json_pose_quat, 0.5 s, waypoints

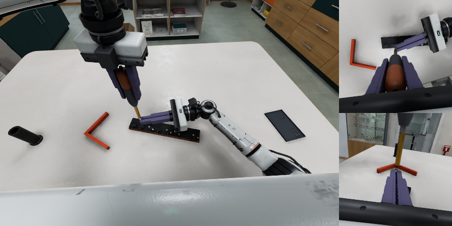R 407 88 80, -8 99 -10, 100 8 0, 2. L 406 98 236, 1 0 -100, -18 -98 0, 32. Base. Camera 141 -4 522, 56 -3 -83, -5 -100 0
{"right": {"position": [0.407, 0.088, 0.080], "rotation": [0.492, -0.503, -0.547, -0.455], "gripper": 0.002}, "left": {"position": [0.406, 0.098, 0.236], "rotation": [0.001, -0.996, 0.091, -0.003], "gripper": 0.032}, "base": [0.000, 0.000, 0.000]}

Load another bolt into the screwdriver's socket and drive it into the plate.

{"right": {"gripper": 0.000}, "left": {"position": [0.407, 0.097, 0.229], "gripper": 0.022}}
